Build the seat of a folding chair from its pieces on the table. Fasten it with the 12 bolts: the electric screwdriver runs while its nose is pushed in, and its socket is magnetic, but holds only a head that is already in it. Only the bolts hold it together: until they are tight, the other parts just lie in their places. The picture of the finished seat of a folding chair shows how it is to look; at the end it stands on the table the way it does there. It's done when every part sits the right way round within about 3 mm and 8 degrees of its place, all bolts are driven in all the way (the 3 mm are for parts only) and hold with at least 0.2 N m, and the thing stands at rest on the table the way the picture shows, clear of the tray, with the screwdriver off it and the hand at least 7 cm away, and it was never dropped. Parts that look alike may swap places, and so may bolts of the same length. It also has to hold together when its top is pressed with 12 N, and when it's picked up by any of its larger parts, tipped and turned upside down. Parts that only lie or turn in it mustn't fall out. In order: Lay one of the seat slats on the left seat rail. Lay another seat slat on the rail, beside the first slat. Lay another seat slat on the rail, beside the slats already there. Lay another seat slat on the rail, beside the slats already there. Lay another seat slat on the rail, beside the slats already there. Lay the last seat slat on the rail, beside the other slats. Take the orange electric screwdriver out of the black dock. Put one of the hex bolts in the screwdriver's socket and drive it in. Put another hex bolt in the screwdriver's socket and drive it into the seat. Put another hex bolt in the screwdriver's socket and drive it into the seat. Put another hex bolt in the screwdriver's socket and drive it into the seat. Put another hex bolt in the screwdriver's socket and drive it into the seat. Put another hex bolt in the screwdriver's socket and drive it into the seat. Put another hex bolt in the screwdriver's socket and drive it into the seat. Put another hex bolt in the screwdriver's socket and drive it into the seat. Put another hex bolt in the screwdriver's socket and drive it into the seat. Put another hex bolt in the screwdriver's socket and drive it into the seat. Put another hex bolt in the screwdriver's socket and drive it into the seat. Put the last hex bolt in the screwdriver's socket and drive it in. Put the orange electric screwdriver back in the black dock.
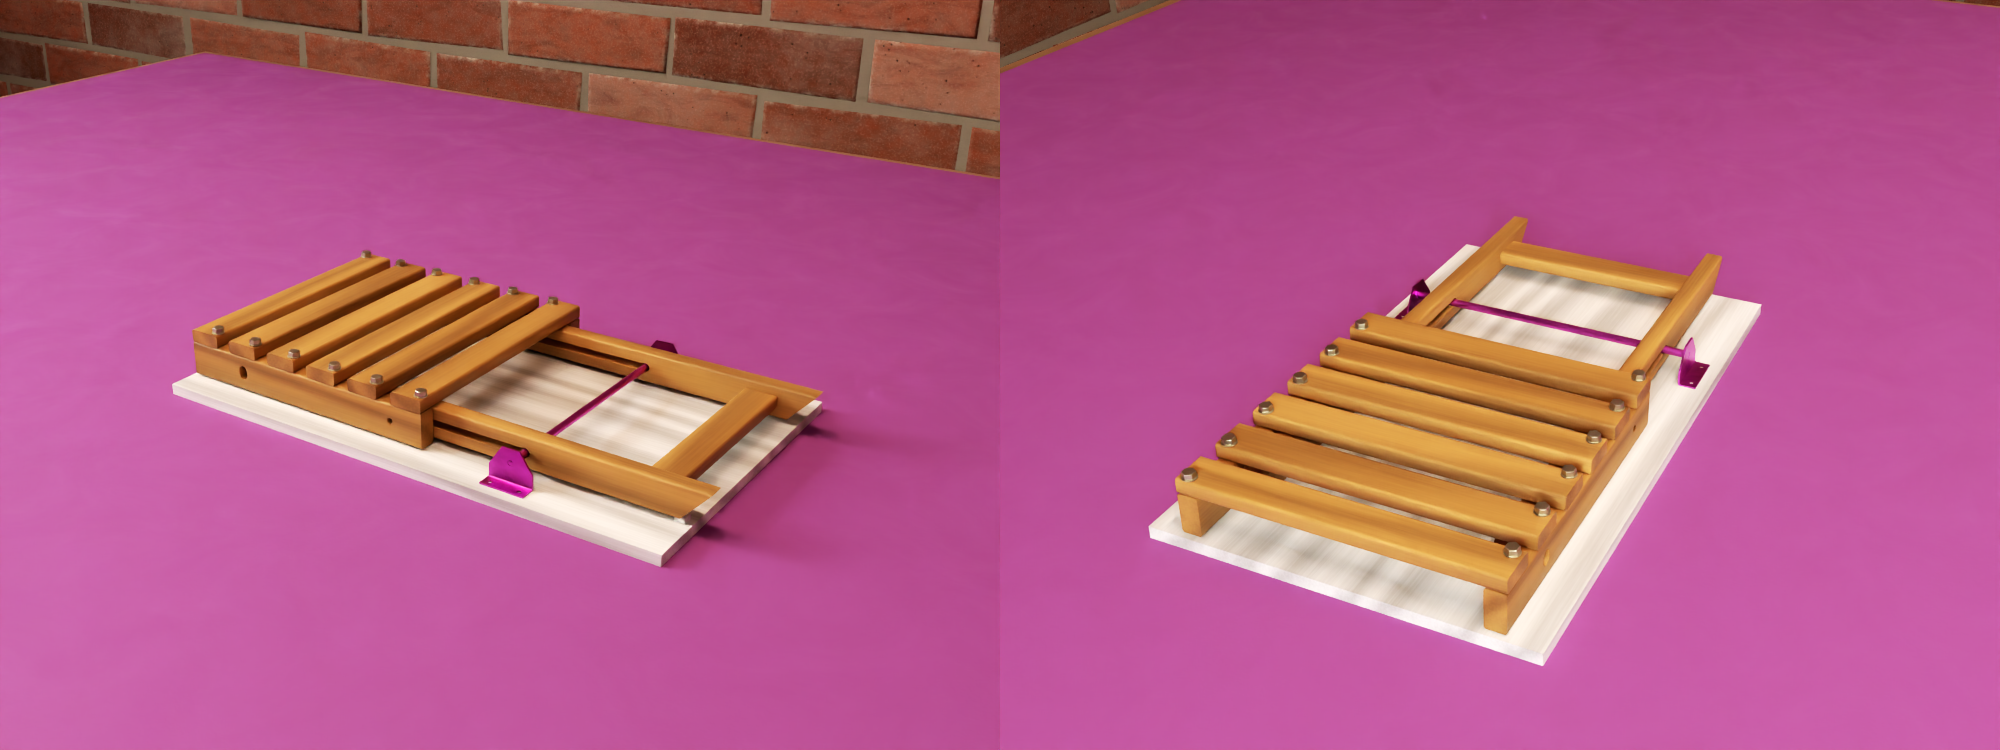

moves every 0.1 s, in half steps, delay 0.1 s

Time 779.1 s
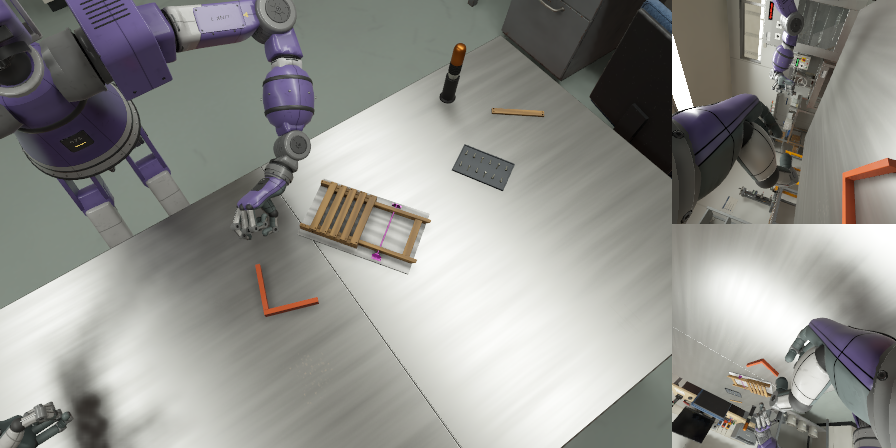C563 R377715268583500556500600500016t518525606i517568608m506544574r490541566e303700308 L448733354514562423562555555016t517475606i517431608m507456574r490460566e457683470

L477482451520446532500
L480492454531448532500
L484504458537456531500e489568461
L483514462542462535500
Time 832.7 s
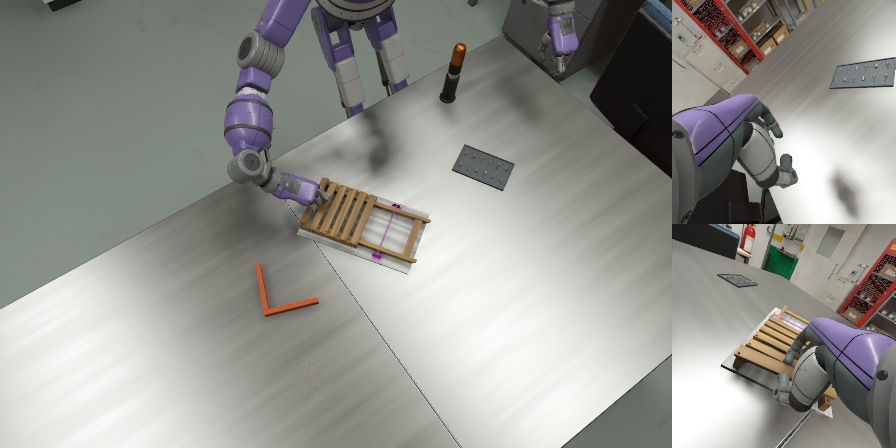C563 R479769402528595510591477465006t517532606i518561608m507545563r490543556e447712472 L635741488500600501468499595015t517475607i517432608m507457574r490460566e639696586

R496498497512500502500
R498500498508500501500
R500502500i501495497
R500504500
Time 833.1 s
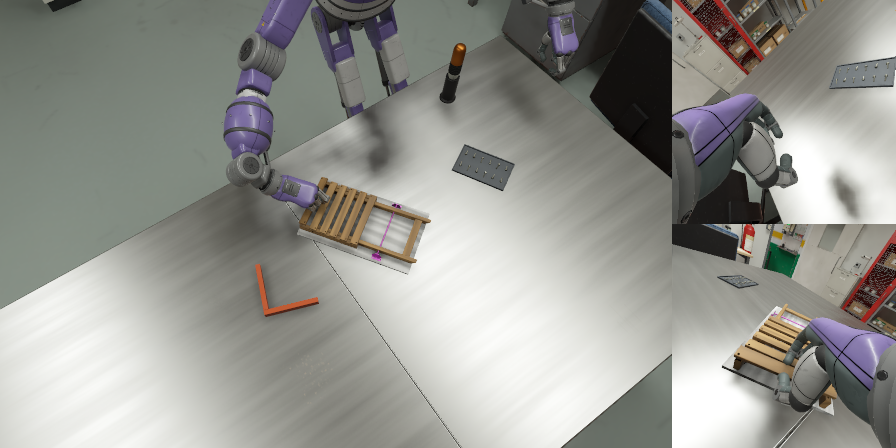C563 R478769402527595516591480464006t517532606i518561608m507545563r490543556e448711469 L635741488500600501468499595015t517475607i517432608m507457574r490460566e639696586

R500504500
R500506500
R500506500
R500506500
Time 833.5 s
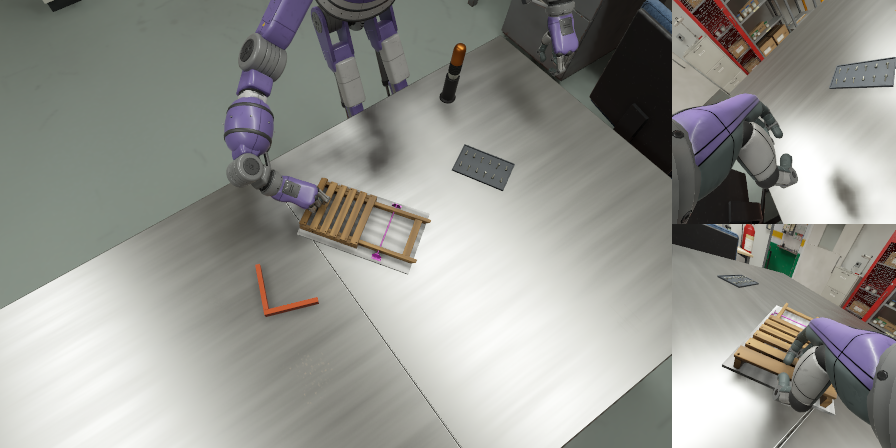C563 R478770402527595516591480464006t517532606i518561608m507545563r490543556e449711469 L635741488500600501468499595015t517475607i517432608m507457574r490460566e639696586

hold
R502504500
hold
hold
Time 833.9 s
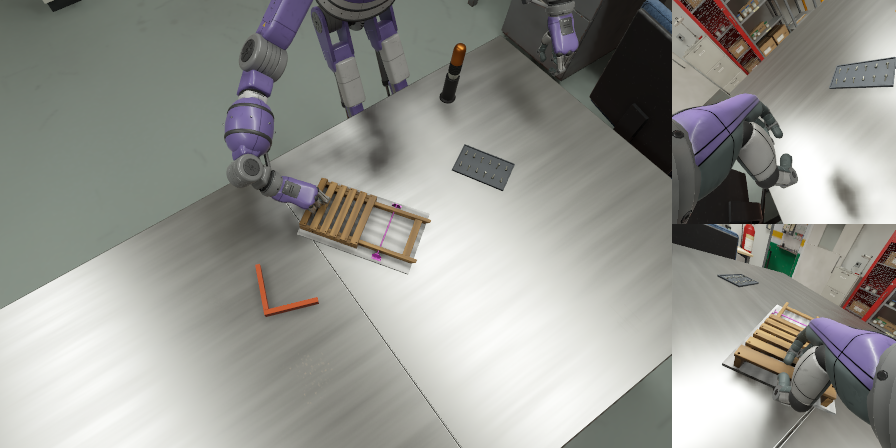C563 R478770402527595516591480464006t517532606i518561607m507545563r490543556e449711469 L635741488500600500468499595015t517475607i517432608m507457574r490460566e639696586

hold
Re510508500
hold
hold
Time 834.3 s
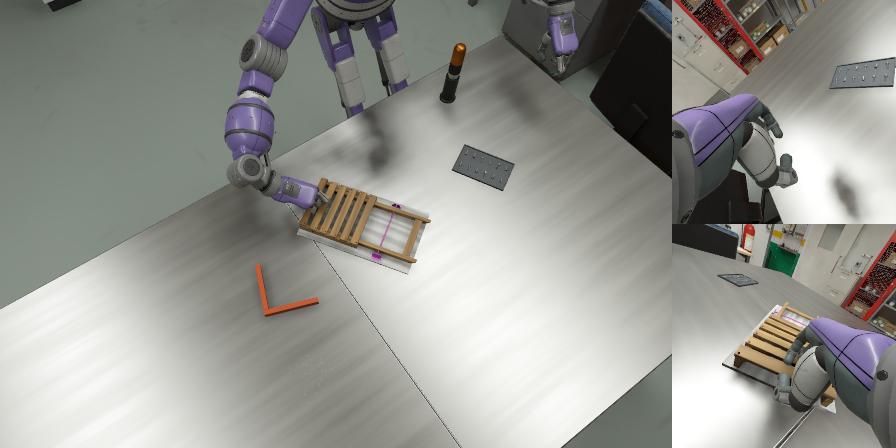C563 R478770402527595516591480464006t517532606i518561607m507545563r490543556e450712469 L635741488500600500468499595015t517475607i517432608m507457574r490460566e639696586

hold
Rt500503499i500498499
R500504500t500500501i500499500
Rt500499500i500501500
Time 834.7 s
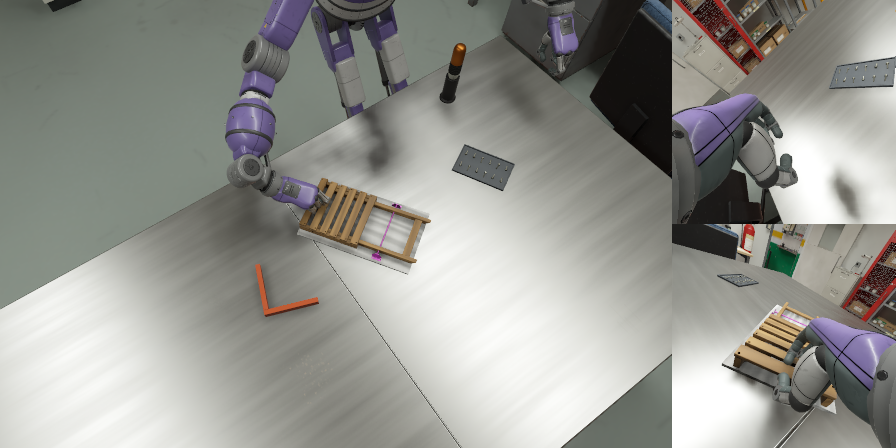C563 R478771402527595516591480464006t517532607i518562608m507545563r490543556e450712469 L635741488500600501468499595015t517475607i517432608m507457574r490460566e639696586

Rt500498500i500502500
Rm500500501
Rr500499501
R500498500t500499500i500502500
Rr500500501
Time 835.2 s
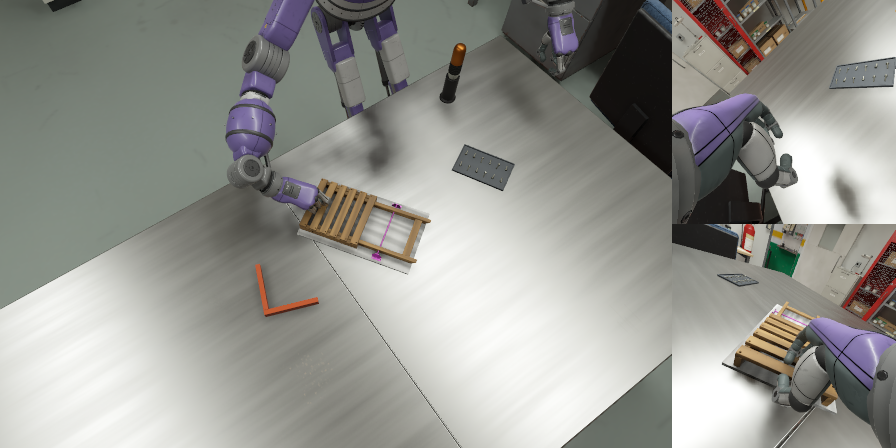C563 R478771402527595516591480464009t517530606i518563607m506545564r490543557e450712469 L635741488500600501468499595015t517475607i517432608m507457574r490460566e639696586

R500494500
R500492500
R500486500m500499503r500499502
R504482503m500499507r500499505
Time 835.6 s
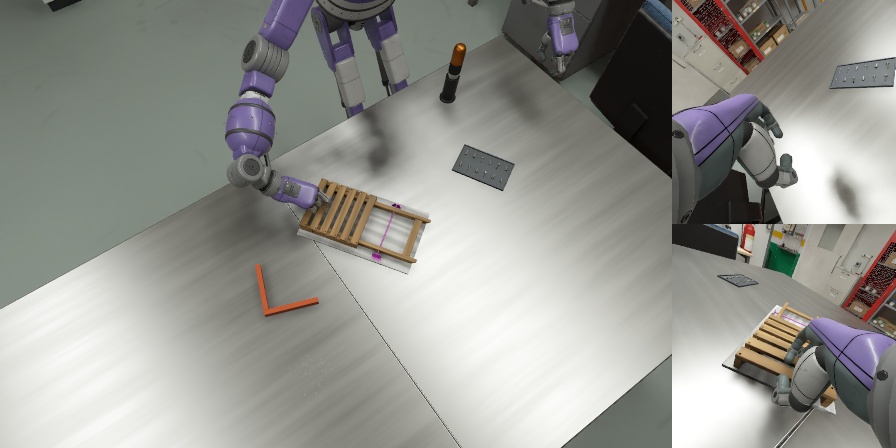C563 R478770402527595516591480464010t517530606i518564607m506545564r490543557e449711470 L635741488500600501468499595015t517475607i517432608m507457574r490460566e639696586

R507478503t500496500i499504500m500499507r500499505
R511478504m500500506r500499505
R511480504m500500504r500498504
R509486506r500499503
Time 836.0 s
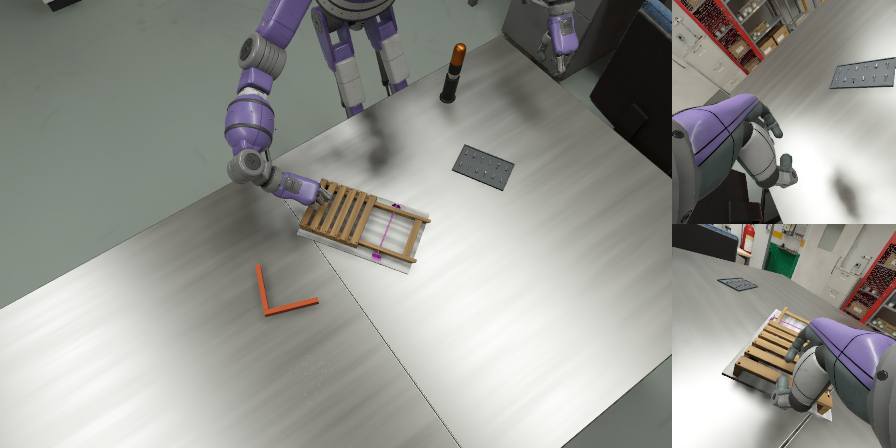C563 R480765402527595516591480464015t517526606i517568607m506543573r490541564e447712472 L635741488500600501468499595015t517475607i517432608m507457574r490460566e639696586

R504490503
hold
R500498500
hold
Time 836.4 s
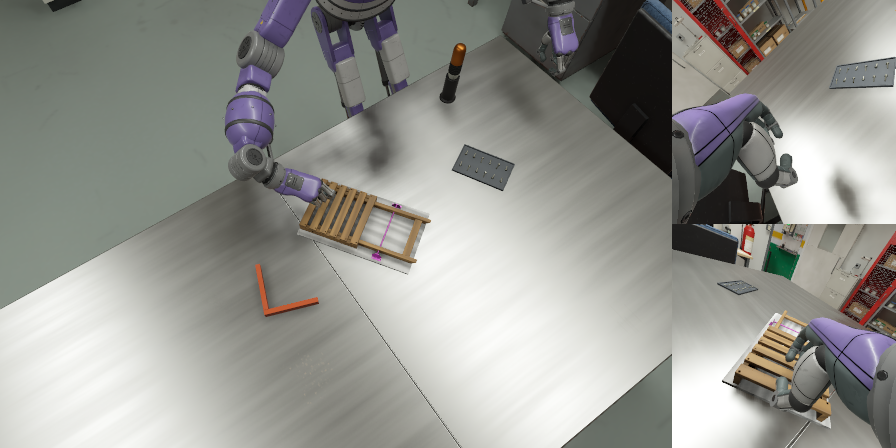C563 R481763403527595516591480464015t517526606i517568607m506543574r490540566e446712472 L635741488500600501468499595015t517475607i517432608m507457574r490460566e639696586

hold
hold
hold
Rm500500501
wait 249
R500498500
R500486500
R500472502
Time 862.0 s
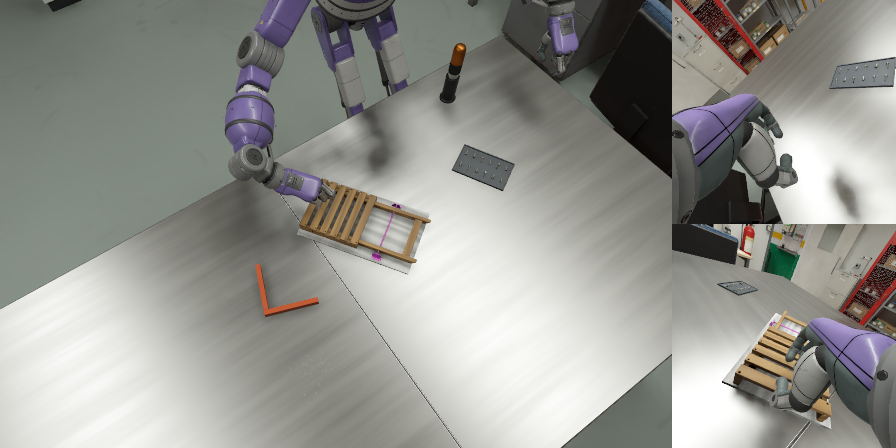C563 R481762403527595516591480464015t517526606i517568607m506543575r490540566e446711473 L635741488500600501468499595015t517475607i517432608m507457574r490460566e639696586

R500460502
R500456502
R500458500
R500468500
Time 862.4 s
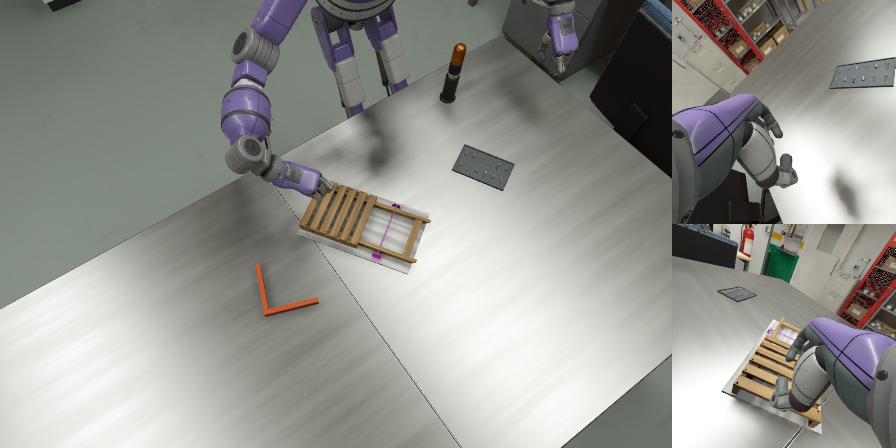C563 R481753403527595515591480464015t517526606i517568607m506543575r490540566e443709474 L635741488500600500468499595015t517475607i517432608m507457574r490460566e639696586

R500482500
hold
hold
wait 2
Ri500500501
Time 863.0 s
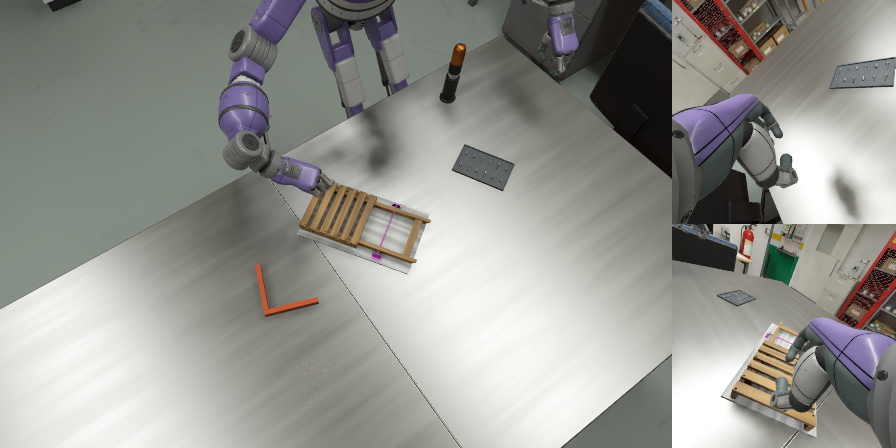C563 R481752403527595516591480464015t517526606i517569607m506543575r490540566e442709474 L635741488500600501468499595015t517475607i517432608m507457574r490460566e639696586

Rt500497505i499504507m500500504r500499501
Rt500488513i500515515m499503520r500498514
Rt500476517i501528516m498525542r499511539
Rt498470511i503530508m498549543r497547553
Rt500475503i505519501m499557527r498564539
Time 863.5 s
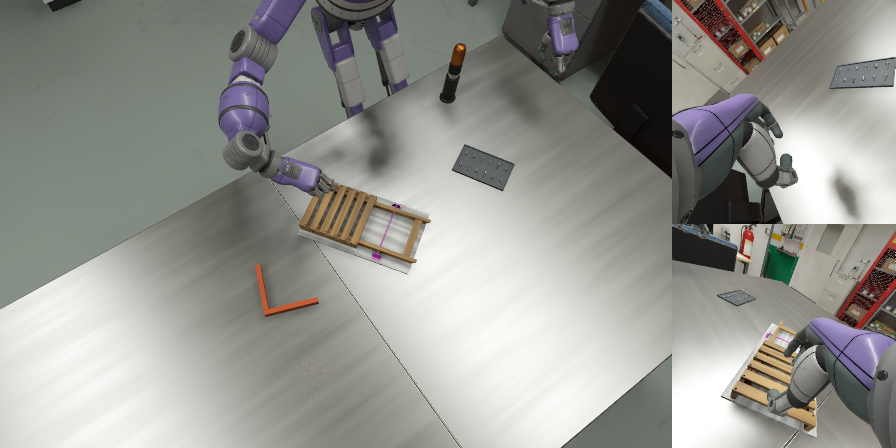C563 R481752403527595516591480464065t517502624i518598625m504566617r489552608e442709474 L635741488500600501468499595015t517475607i517432608m507457574r490460566e639696586

Rt498486499m500533509r499547515
Ri502503499m500518500r500524500
Ri500501500r500510498
hold
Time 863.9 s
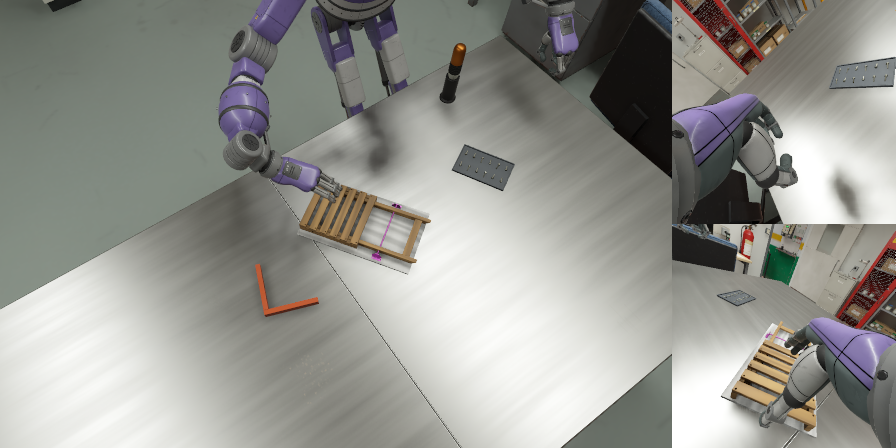C563 R481752403527595516591480464096t515488623i521606624m504605625r487604623e442709474 L635741488500600501468499595015t517475607i517432608m507457574r490460566e639696586

Rr500503499
hold
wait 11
R504498501500500502500
R515498507497502506500
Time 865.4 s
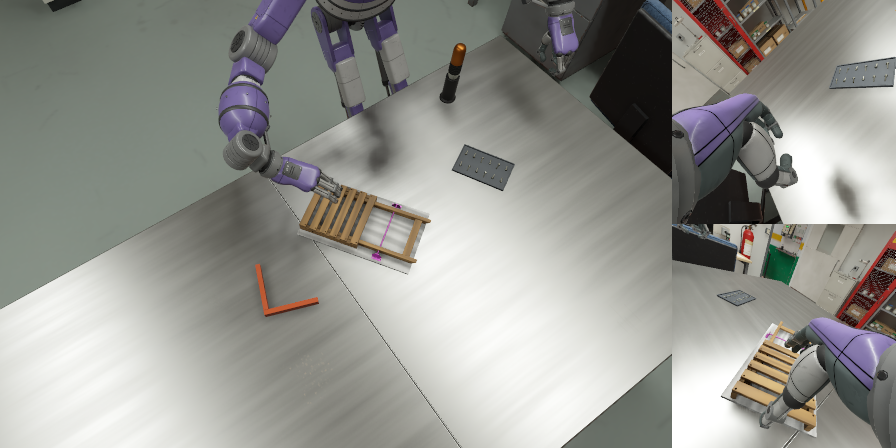C563 R481752403527595515591480464096t515488623i521606624m504606625r487606622e442709474 L635741488500600501468499595015t517475607i517432608m507457574r490460566e639696586

R534498515494504511500
R557498523490506520500
R580494531484506530500 L500500500
R603490538477506536500
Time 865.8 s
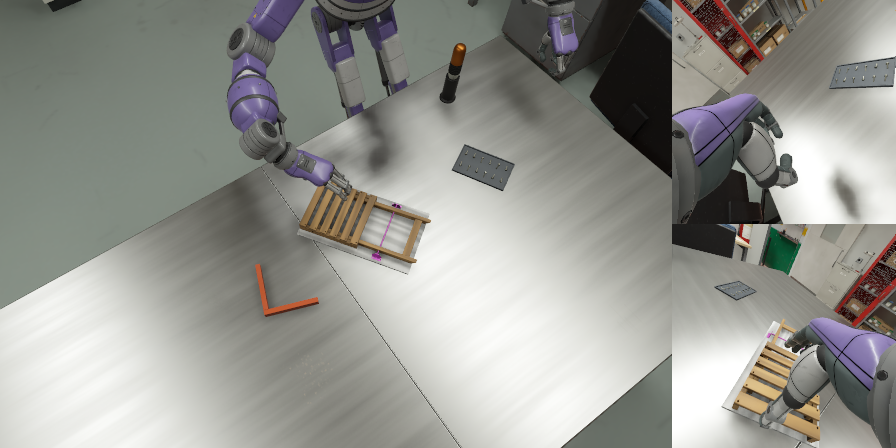C563 R493751408510599506592493461096t515488623i521606624m504606625r487606622e440710479 L635741488500600501468499595015t517475607i517432608m507457574r490460566e639696586

R616484542471506537500
R616478544463504536500
R610470541457502535500e534520482
R610464541449500531500
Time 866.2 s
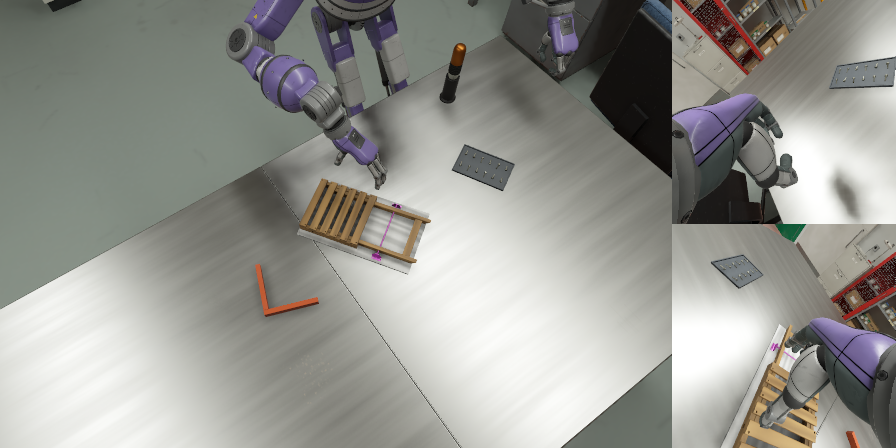C563 R513747414486597483591506459096t515488623i521606624m504606625r487606622e442712478 L635741488500600501468499595015t517475607i517432608m507457574r490460566e639696585

R604460540444496526500
R597458545439494521500
R592456550436492516500
R589456556433490512500
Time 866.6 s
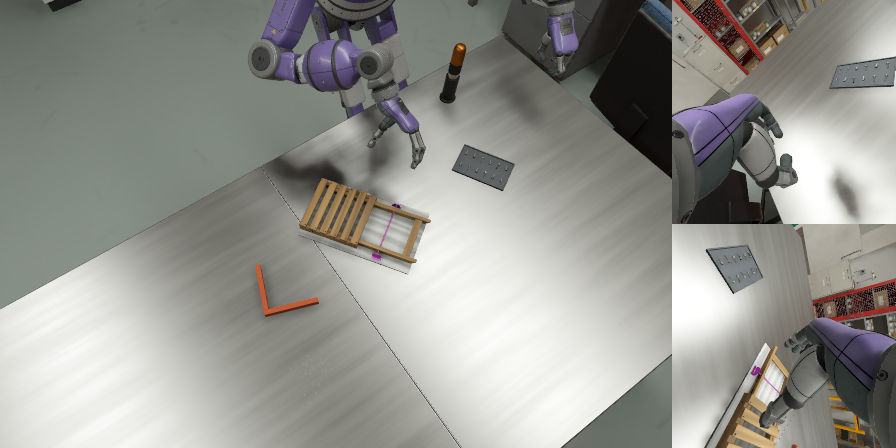C563 R533738422473579445591504460096t515488623i521606624m504606625r487606622e456721476 L635741488500600501468499595015t517475607i517432608m507457574r490460566e639696585

R584460561435490508500
R585462569438488505500
R581464578442488503500
R575466586447486502500
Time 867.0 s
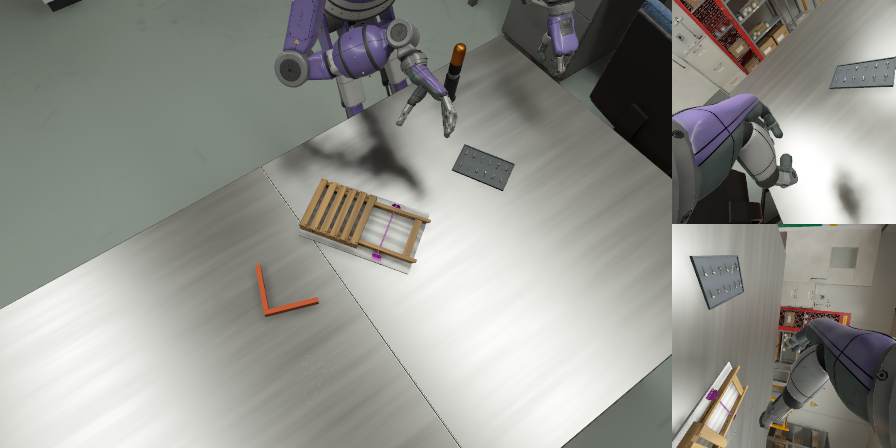C563 R551728435475547415594491468096t515488623i521606624m504606625r487606622e470731483 L635741488500600501468499595015t517475607i517432608m507457574r490460566e639696585

R568466590453486501500
R562468593459486502500e542524536
R555472596463484503500
R546474598469482504500
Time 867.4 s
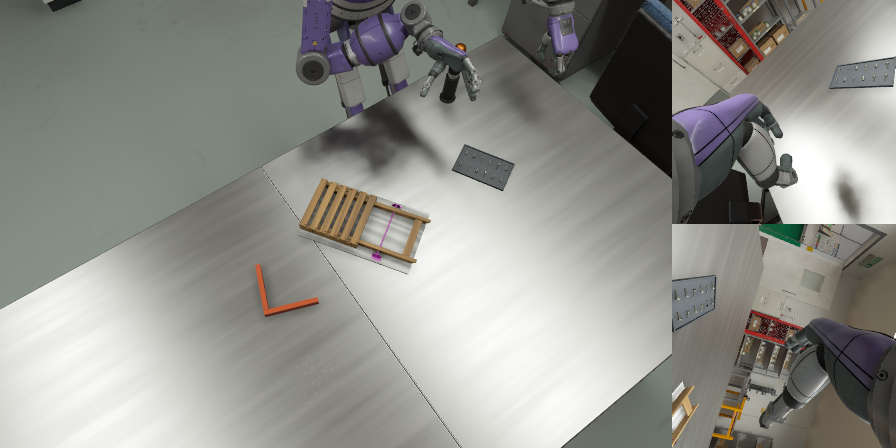C563 R566719456486516402597484483096t515488623i521606624m504606625r487606622e479736492 L635741488500600501468499595015t517475607i517432608m507457574r490460566e639696585

R538478601476482508500
R530480608480482510500e527512540
R523484604485484513500
R518486597489484514500
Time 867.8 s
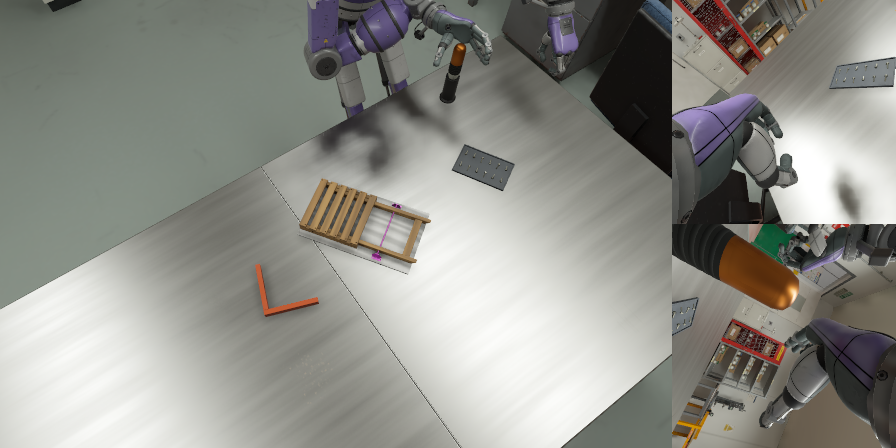C563 R572715475496504400599489496096t515488623i521606624m504606625r487606622e484739500 L635741488500600501468499595015t517475607i517432608m507457574r490460566e639696585

R513498582491486515500
R510516567495488513500
R508536546498492510500e495500513
R503552525499496506500
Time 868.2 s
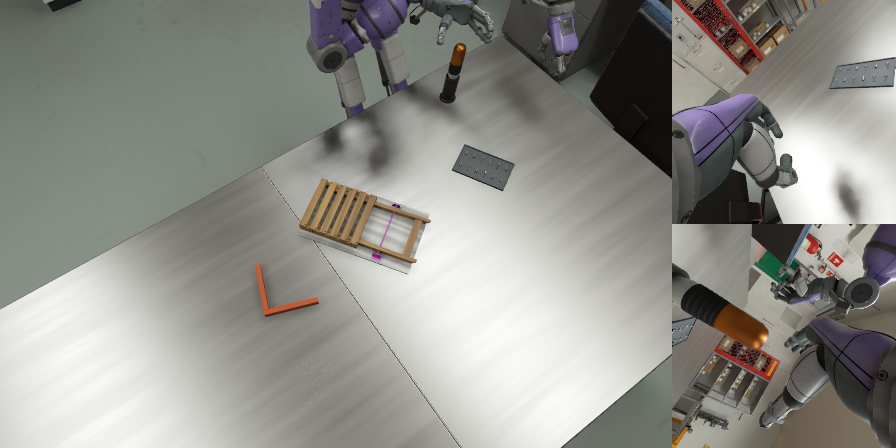C563 R575719490505500400600499505096t515488623i521606624m504606625r487606622e485740507 L635741488500600500468499595015t517475607i517432608m507457574r490460566e639696585

R499560508499498504500
R498556498
R501544496
R503532496
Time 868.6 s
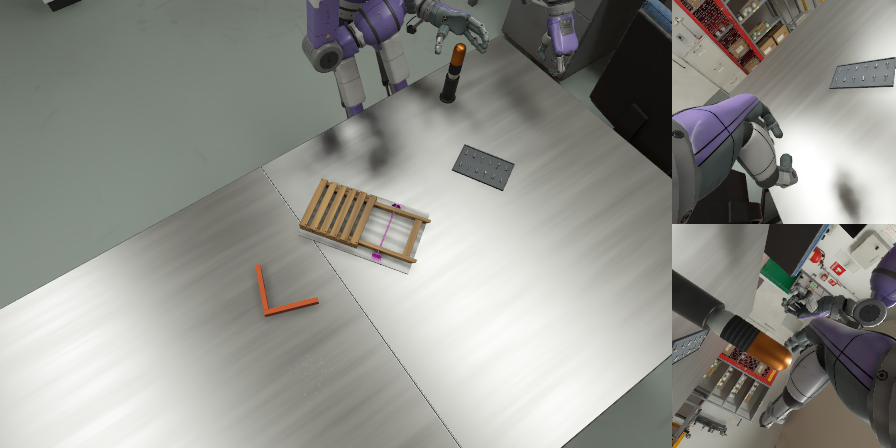C563 R575728490505500400600500505096t515488623i521606624m504606625r487606622e482739506 L635741488500600501468499595015t517475607i517432608m507457574r490460566e639696585

R500520498500500500500
hold
hold
hold
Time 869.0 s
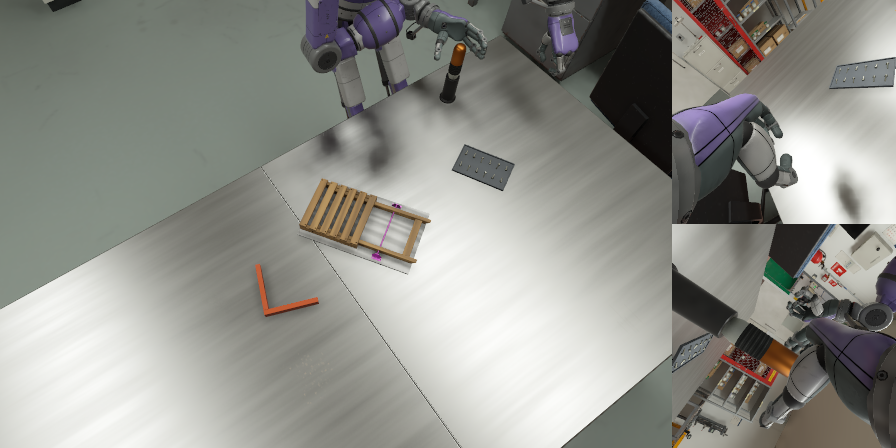C563 R575731490505500400600500505096t515488623i521606624m504606625r487606622e482739505 L635741488500600501468499595015t517475607i517432608m507457574r490460566e639696585

hold
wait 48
R500506498
R501514496
R501524492e499498485
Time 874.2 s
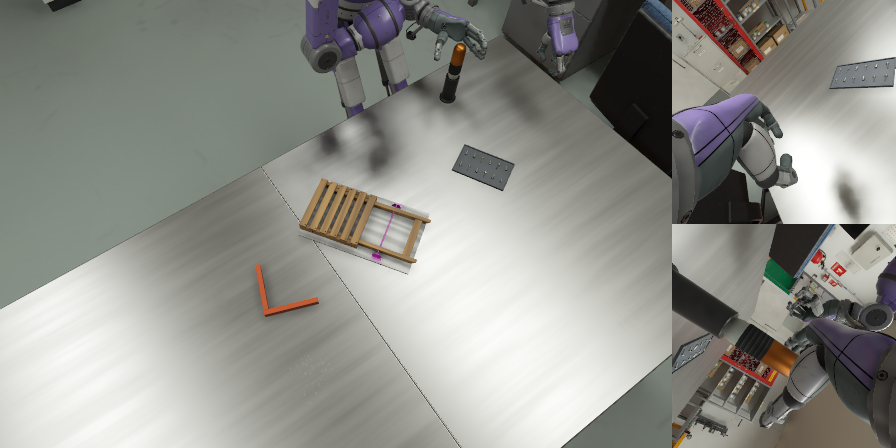C563 R575732490505500400600500505096t515488623i521606624m504606625r487606622e481739505 L635741488500600501468499595015t517475607i517432608m507457574r490460566e639696585

R500532488
R501538484
R500538480
R502528478
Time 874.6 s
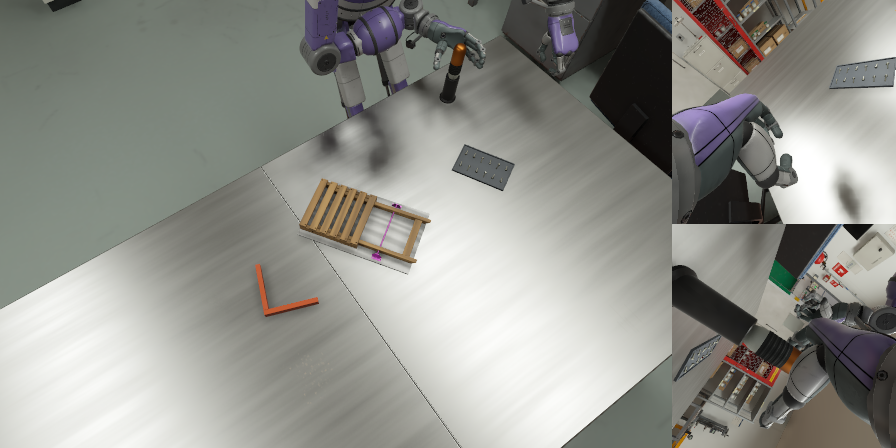C563 R575740486505499400600500505096t515488623i521606624m504606625r487606622e481738502 L635741488500600501468499595015t517475607i517432608m507457574r490460566e639696585

R504518476
R506510479
R503504482
R502502490
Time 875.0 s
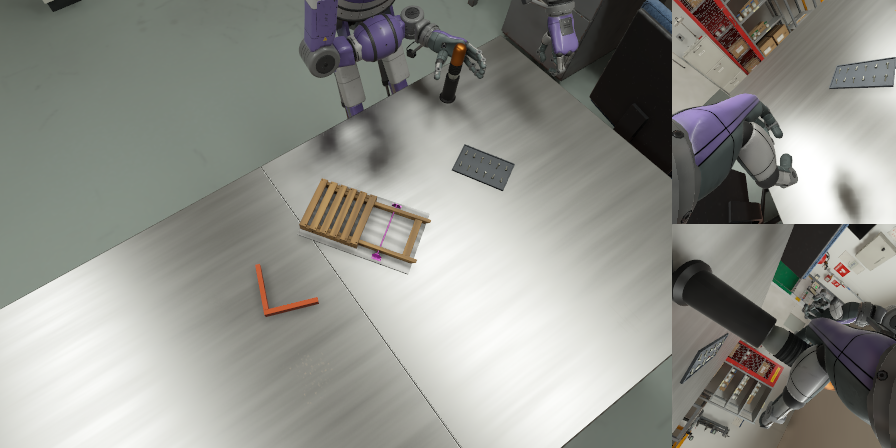C563 R576741482505499400600500505096t515488623i521606624m504606625r487606622e481738500 L635741488500600501468499595015t517475607i517432608m507457574r490460566e639696586

R501500496
hold
R500500500
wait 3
Ri500499500
Rt503508502i500480503m500492501r500499500
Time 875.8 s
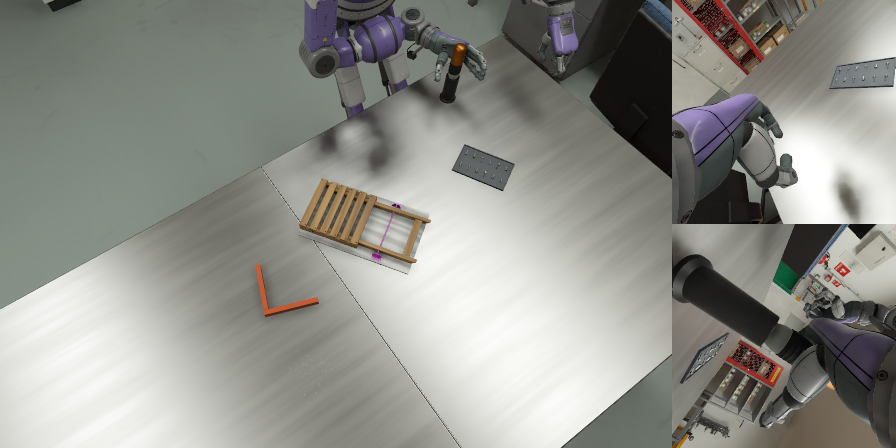C563 R576742482506499400600500506096t515488623i521605624m504606625r487606622e481738500 L635741488500600501468499595015t517475607i517432608m507457574r490460566e639696586

Rt510526504i500447491m500464494r500480501
Rt515552496i499437462m501438465r501442484
Rt514561483i500462438m501447443r503434452
Rt508549478i500491454r503458439
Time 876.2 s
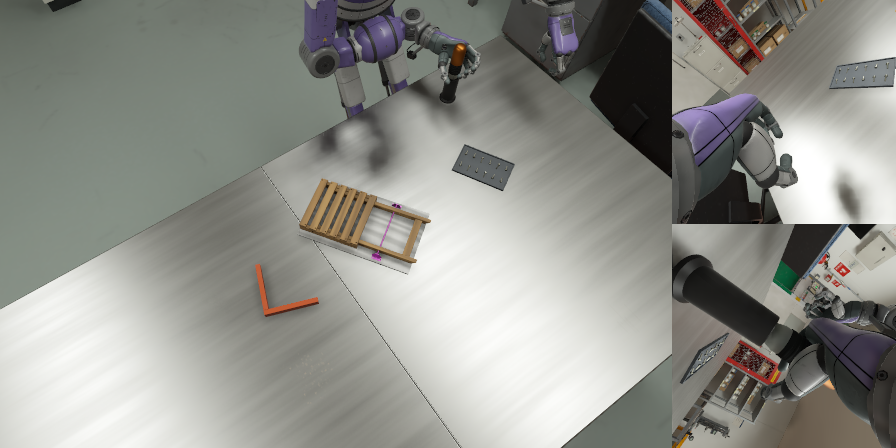C563 R576742482506499400600500506000t530538621i520537586m505544591r489548603e481738500 L635741488500600501468499595015t517475607i517432608m507457574r490460566e639696585

Rt504525484i500505478m500496474r501490456
Rt502509492i500505487m500501486r500502482
Rt500506494i500506488m500502487r500504486
Rt500505495i501507488m500503487r500505486
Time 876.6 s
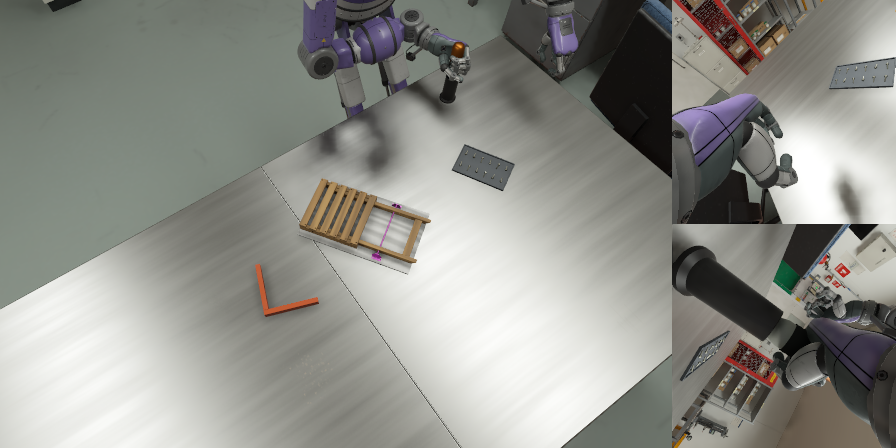C563 R575741480506498400600500506000t534559606i520537573m505537574r491534570e480738499 L635741488500600501468499595015t517475607i517432608m507457574r490460566e639696585

Rt500506496i501508487m500505488r499506486
R504502511t501505497i501509487m500506487r499507487
R504500509504502499500t501503499i500510486m500507487r499508486
R505500507508502501500t500503498m500507486r499509485
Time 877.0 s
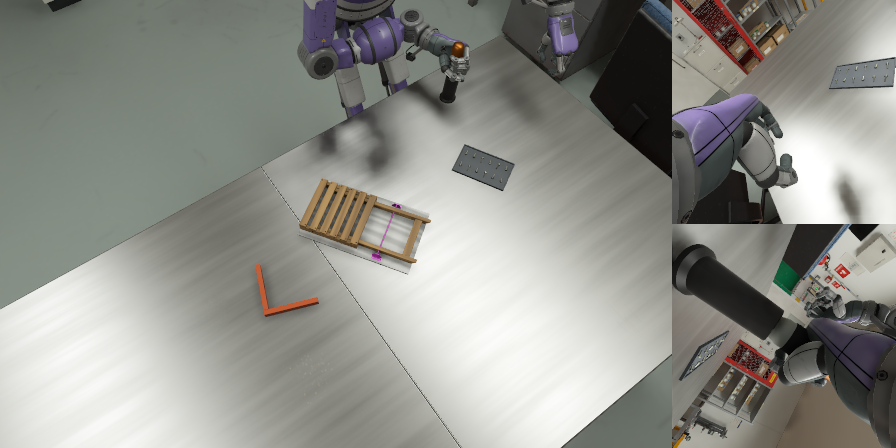C563 R575741480506499400600501506000t535561604i521537572m506537572r491533568e480738498 L635741488500600501468499595015t517475607i517432608m507457574r490460566e639696585

R507498507511500504500i500510486m500508486r499510485
R507490505513500507500m500509485r498510484
R506474503513502507500i500510486m499509485
R504458501511502506500r499510485
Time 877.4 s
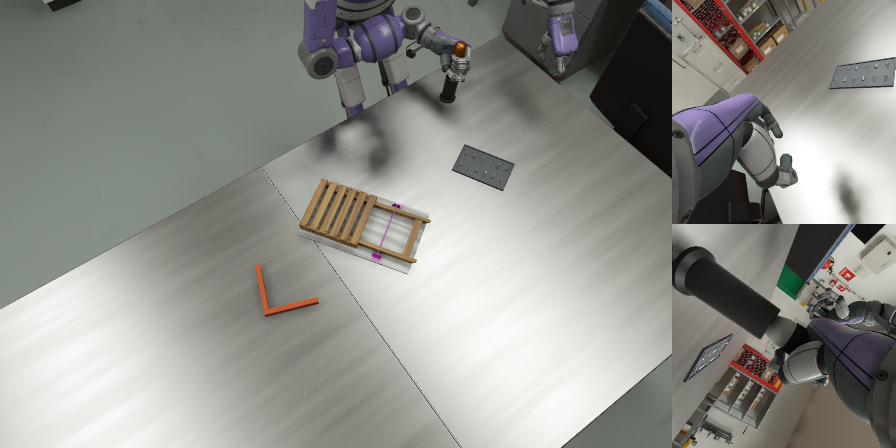C563 R576740480506505400600506507000t535562604i520536570m506536570r490533565e480738499 L635741488500600501468499595015t517475607i517432608m507457574r490460566e639696586

R502442500507502503500e516504501
R500430498506502501500m500509486r499510485
R503420496
R505416497
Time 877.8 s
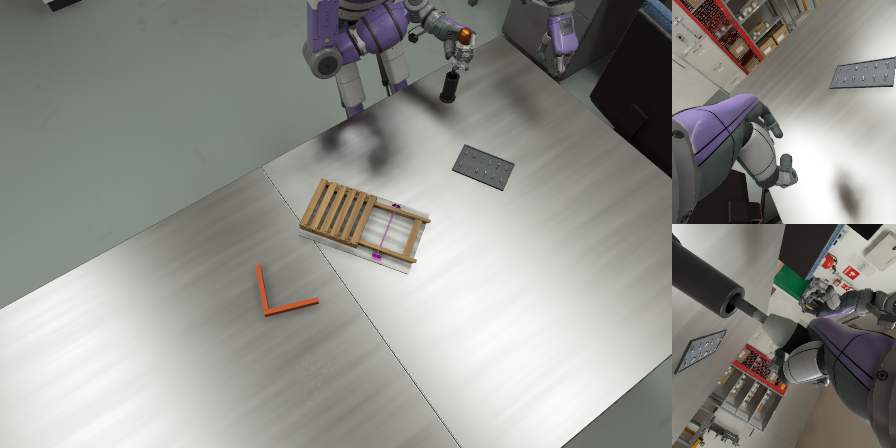C563 R576724479505509401600507506000t535561604i520535569m506535569r491532564e484739500 L635741488500600500468499595015t517475607i517432608m507457574r490460566e639696586

R502424500e536502505
R499438504m500510487
R500454502
R500472500
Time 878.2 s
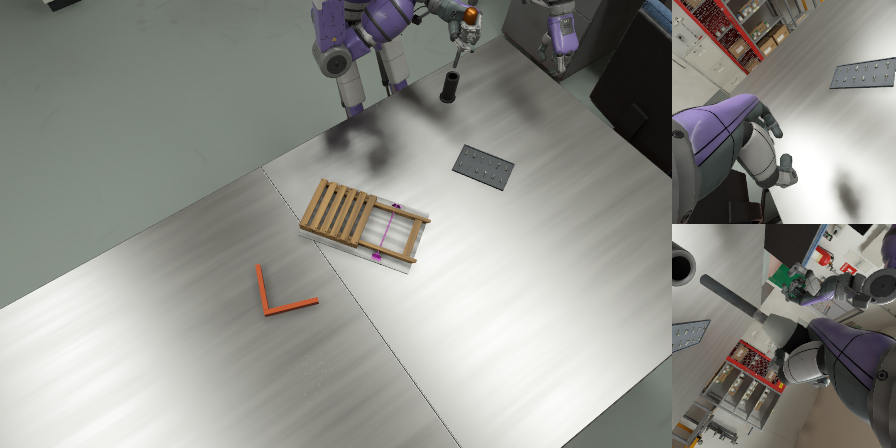C563 R577713480505509401600507506000t535561604i520535569m506535569r491532564e490739501 L635741488500600501468499595015t517475607i517432608m507457574r490460566e639696585

hold
R500496500m500510488
hold
hold
Rm499510488
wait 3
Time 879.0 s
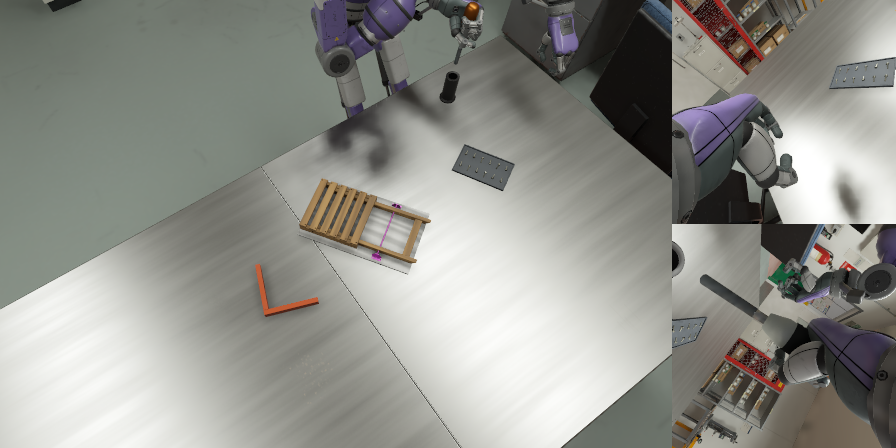C563 R577712480505509401600507505000t535561604i520536569m505535569r491532564e491739501 L635741488500600501468499595015t517475607i517432608m507457574r490460566e639696585

hold
Ri500511488r500511486
hold
hold
hold
Ri501511489
Rm500511489r499511486
hold
R500498500
hold
R500498500502500500500
Rm500510488
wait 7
Rr498511486
hold
hold
hold
hold
hold
hold
Rr499511486
hold
B501498500
B503494500
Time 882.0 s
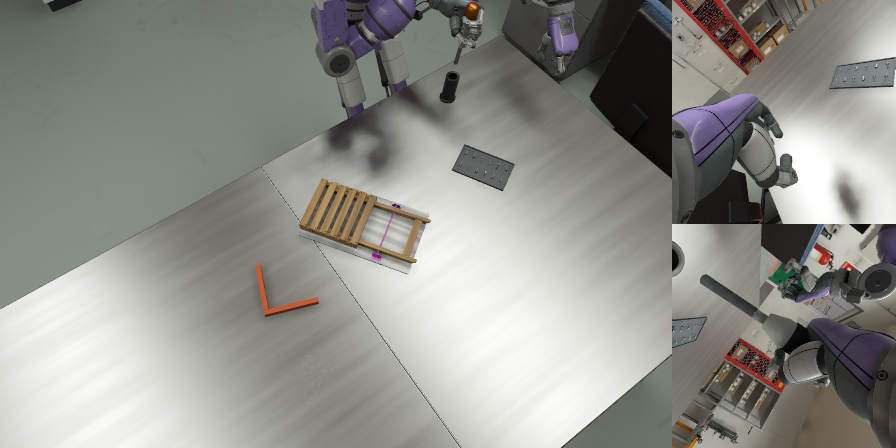C563 R577712480505509401600507505000t535561604i520536570m506535569r491532564e491739501 L635741488500600501468499595015t517475607i517432608m507457574r490460566e639696585

B505488500
B508481500
B511474500
B513469500
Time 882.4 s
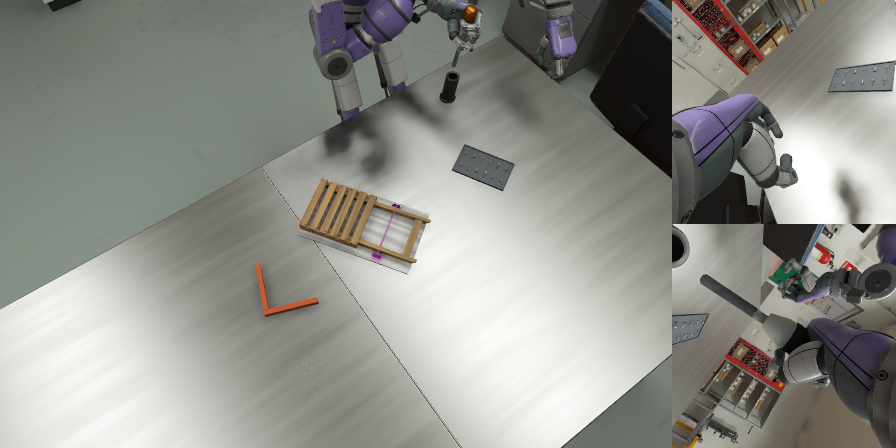C563 R573712475505509401600507505000t535561604i520536570m506535569r491532564e487739495 L632741483499600500468500595015t517475607i517432608m507457574r490460566e634696579

Rr500511487 B514466501
Rm499510488 B515464501
B516464500
B516465500
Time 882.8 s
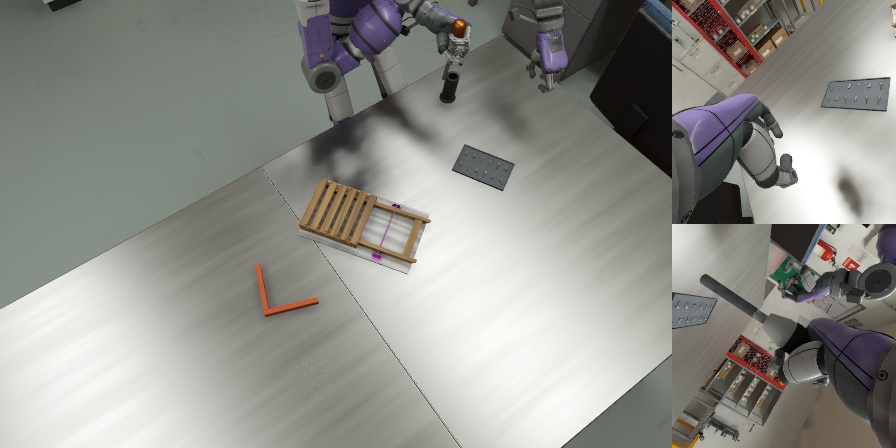C563 R564712460505509401600507506000t535561604i520536570m505535569r491532565e479739482 L622741469500600500468499595015t517475607i517432608m507457574r490460566e626696566

Rr499511486 B514467500
B513470501
B511475500
Ri501512489 B509480500
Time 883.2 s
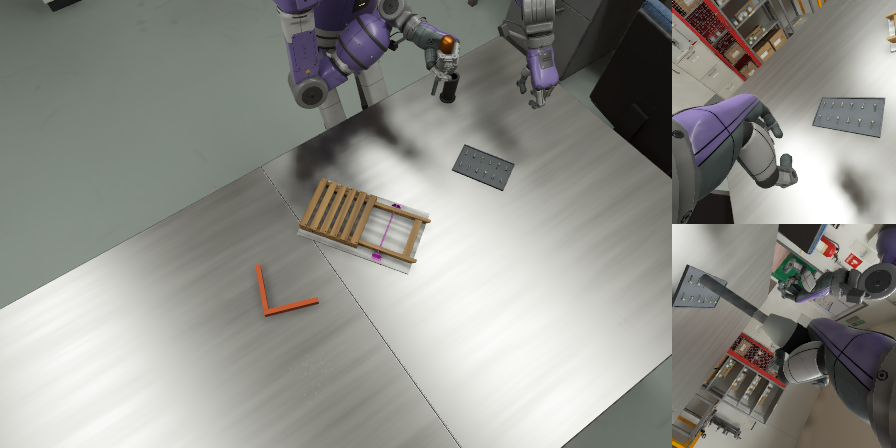C563 R556712448505509401600507506000t535561604i520536570m505535569r491532564e471739470 L615741457500600501468499595015t517475607i517432608m507457574r490460566e618696555

B505487500
B502494500
Rm500510488
hold
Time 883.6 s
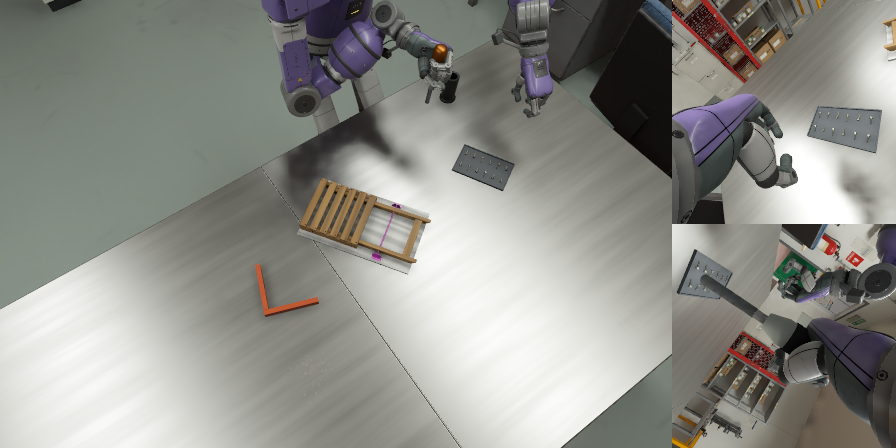C563 R554712445505509401600507506000t535561604i520536570m505535569r491532564e469739467 L612741454500600501468499595015t517475607i517432608m507457574r490460566e616696551

hold
hold
hold
hold
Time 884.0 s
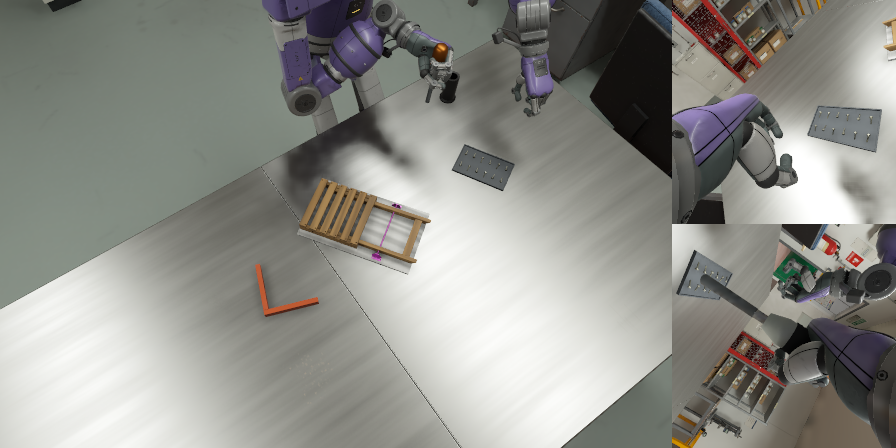C563 R554712446505509401600507506000t535561604i520536570m505535569r491532564e469739467 L613741454500600501468499595015t517475607i517432608m507457574r490460566e616696552

Rr498511486
Ri501511489
hold
hold
Rm500510487
hold
Rr499511486
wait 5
Rm500510488
hold
hold
hold
hold
Rr500511486
hold
hold
Rm499510488
hold
hold
Rr499511485
hold
Ri500511489
hold
hold
Rm500510488r498511486
hold
hold
hold
